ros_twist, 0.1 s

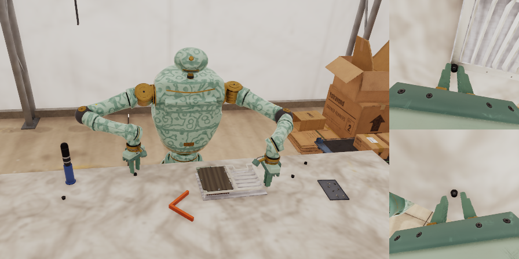R 359 -304 36, 0 0 -100, 71 -70 0, 28. L 579 302 68, 0 0 -100, -100 0 0, 15. Base. Camera 1699 -284 1013, -85 17 -49, 18 98 4

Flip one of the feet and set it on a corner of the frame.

right_twist: {linear: {x: 0.000, y: 0.000, z: 0.000}, angular: {x: 0.00, y: 0.00, z: 0.00}}
right_gripper: {position: 0.028}
left_twist: {linear: {x: 0.001, y: 0.003, z: -0.009}, angular: {x: 0.00, y: 0.00, z: 0.00}}
left_gripper: {position: 0.000}
cmd_vel: {linear: {x: 0.000, y: 0.000}, angular: {z: 0.00}}
